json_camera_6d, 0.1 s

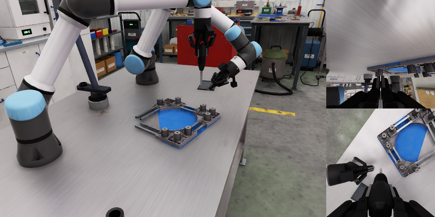R 180 -267 1137, 5 90 44, -96 16 -22, 34. L 243 -113 1227, -76 65 7, 27 41 -87, 2. Camera 1283, -4 -90 -43
{"right": {"position": [0.180, -0.267, 1.137], "rotation": [0.270, 0.410, -0.871, -0.962, 0.161, -0.222], "gripper": 0.034}, "left": {"position": [0.243, -0.113, 1.227], "rotation": [0.594, 0.640, 0.488, 0.272, 0.410, -0.870], "gripper": 0.002}}

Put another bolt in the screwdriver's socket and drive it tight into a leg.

{"right": {"position": [0.189, -0.268, 1.141], "rotation": [0.270, 0.412, -0.870, -0.961, 0.164, -0.221], "gripper": 0.025}, "left": {"position": [0.237, -0.112, 1.225], "rotation": [0.592, 0.646, 0.483, 0.274, 0.402, -0.874], "gripper": 0.000}}
